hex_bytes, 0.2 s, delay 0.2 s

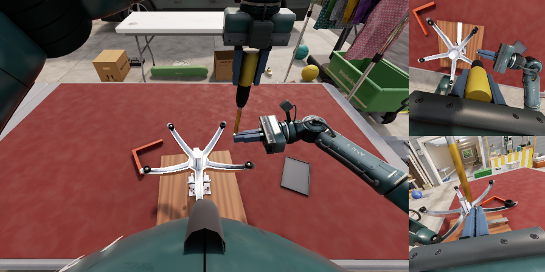R 98 388 355, -99 17 0, 0 1 100, 2. L 89 193 347, 0 100 -1, 100 0 -1, 34. Base. Head 0 47. Camera 604, 0 73 68, 100 0 0

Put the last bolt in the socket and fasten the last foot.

83E7CE7E782C7FF914FFF800800800800800800FFF800800800800800
